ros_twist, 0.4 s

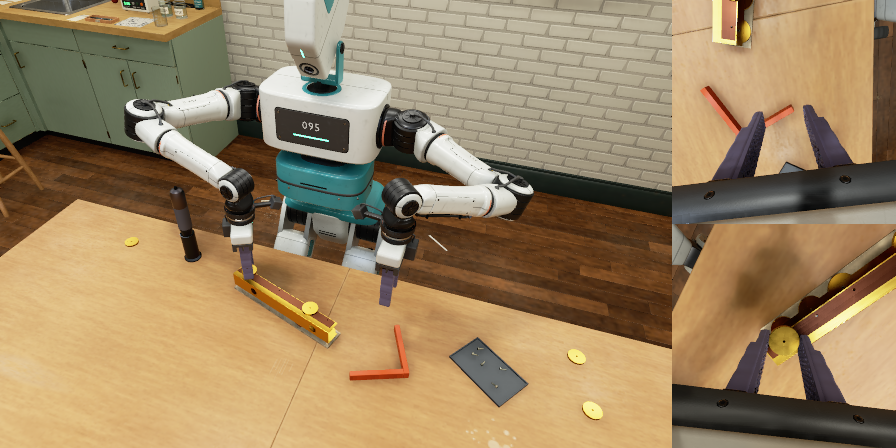R 412 -70 73, 0 0 -100, 88 47 0, 38. L 423 298 143, 0 0 -100, -100 0 0, 50. Base. Camera 1102 401 895, -73 -25 -64, -34 94 2

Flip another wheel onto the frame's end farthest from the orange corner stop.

right_twist: {linear: {x: 0.000, y: 0.000, z: -0.005}, angular: {x: 0.03, y: 0.05, z: 0.00}}
right_gripper: {position: 0.028}
left_twist: {linear: {x: 0.000, y: 0.000, z: 0.000}, angular: {x: 0.00, y: 0.00, z: 0.00}}
left_gripper: {position: 0.050}
cmd_vel: {linear: {x: 0.000, y: 0.000}, angular: {z: 0.000}}
